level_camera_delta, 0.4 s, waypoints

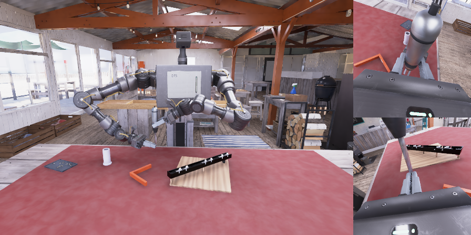R -135 435 1069, 94 24 -23, -23 -1 -97, 3. L -125 303 1066, -88 48 -2, -2 0 100, 35. Base. Camera 527, 0 24 97, 100 0 0

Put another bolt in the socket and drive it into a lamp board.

R503497500496500481503 L500500500500500500465 B500500500
